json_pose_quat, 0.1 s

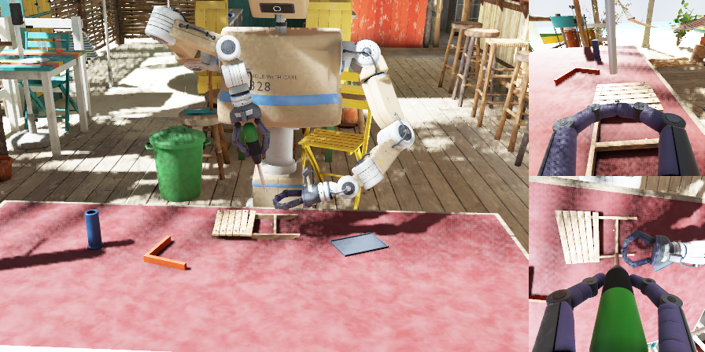R 351 -63 269, 3 24 -97, 0 97 24, 28, tips 0 -22 145, 0 23 146. L 349 -9 101, 0 -97 -25, -100 0 0, 0, tips 0 7 130, 0 -5 130. Base. Camera 1936 49 828, -93 -5 -37, -5 100 0
{"right": {"position": [0.351, -0.063, 0.269], "rotation": [0.015, 0.004, 0.992, 0.122], "gripper": 0.028, "thumb": [0.000, -0.022, 0.145], "index": [0.000, 0.023, 0.146]}, "left": {"position": [0.349, -0.009, 0.101], "rotation": [0.432, 0.560, -0.559, 0.433], "gripper": 0.000, "thumb": [0.000, 0.007, 0.130], "index": [0.000, -0.005, 0.130]}, "base": [0.000, 0.000, 0.000]}

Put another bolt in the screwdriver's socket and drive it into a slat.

{"right": {"position": [0.351, -0.063, 0.270], "gripper": 0.013, "thumb": [0.000, 0.004, 0.134], "index": [0.000, -0.016, 0.125]}, "left": {"position": [0.348, -0.023, 0.098], "rotation": [0.433, 0.560, -0.557, 0.434], "thumb": [0.000, 0.001, 0.127], "index": [0.000, 0.004, 0.124]}}
